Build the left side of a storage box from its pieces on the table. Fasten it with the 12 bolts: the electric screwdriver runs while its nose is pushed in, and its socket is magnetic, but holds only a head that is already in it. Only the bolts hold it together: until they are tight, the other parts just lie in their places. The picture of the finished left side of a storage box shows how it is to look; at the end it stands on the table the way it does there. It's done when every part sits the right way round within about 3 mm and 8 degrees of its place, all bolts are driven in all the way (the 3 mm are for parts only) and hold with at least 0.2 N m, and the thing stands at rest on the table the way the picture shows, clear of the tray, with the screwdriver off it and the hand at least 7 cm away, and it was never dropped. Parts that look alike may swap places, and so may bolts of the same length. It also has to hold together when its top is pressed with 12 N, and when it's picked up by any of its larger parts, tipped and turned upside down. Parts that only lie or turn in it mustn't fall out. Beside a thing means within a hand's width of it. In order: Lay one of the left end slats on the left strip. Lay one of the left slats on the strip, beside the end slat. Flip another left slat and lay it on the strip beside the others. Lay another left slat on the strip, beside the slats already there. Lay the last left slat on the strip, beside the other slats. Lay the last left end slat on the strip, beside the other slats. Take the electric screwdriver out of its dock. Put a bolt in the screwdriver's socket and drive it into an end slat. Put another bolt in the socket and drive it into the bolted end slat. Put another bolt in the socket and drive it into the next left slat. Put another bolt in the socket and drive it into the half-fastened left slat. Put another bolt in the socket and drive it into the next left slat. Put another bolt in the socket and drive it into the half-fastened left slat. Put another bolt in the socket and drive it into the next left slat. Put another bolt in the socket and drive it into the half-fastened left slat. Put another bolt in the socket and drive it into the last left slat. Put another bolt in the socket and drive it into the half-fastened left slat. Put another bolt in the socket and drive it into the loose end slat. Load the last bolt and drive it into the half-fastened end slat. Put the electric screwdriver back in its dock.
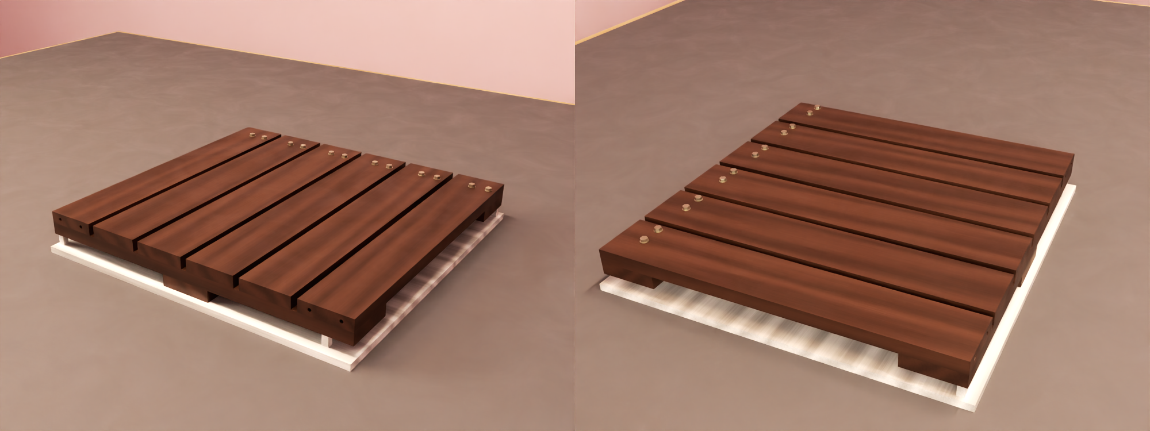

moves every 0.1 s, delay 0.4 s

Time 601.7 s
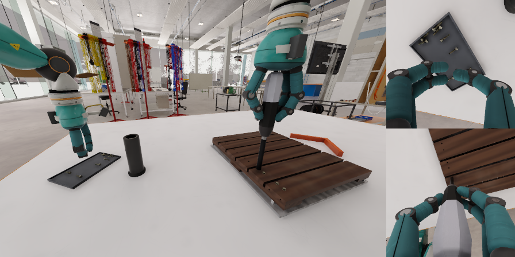C520 R543518317500600502600500508019t500482644i512518646m488519646e610453284 L423552331500600500558500418007t500512629i512489631m488489631e390462272 E496520

R501488499t500528485m500477490 L504517502
R501483500i500477490 L503515502
R500480500 L502513501
R500483500 L501511500
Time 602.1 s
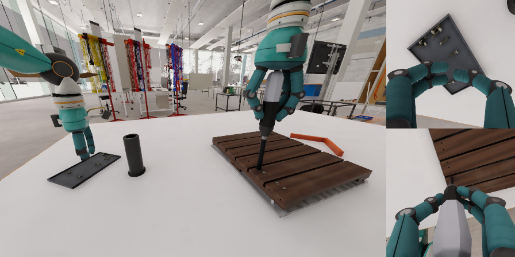C520 R543518317500600502600500508019t500482644i512518646m488519646e610453284 L424555332500600500558500418007t500512629i512489631m488489631e391464273 E496520

R500488500 L500509500
R500494500 L500506500
hold
L500502499
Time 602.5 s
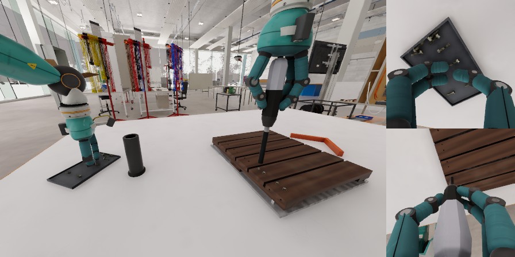C520 R540511319500600501600500508019t500482644i512518646m488518646e607450286 L422561335500600500558500418007t500512629i512489631m488489631e390467277 E496520

hold
hold
R500499500
hold
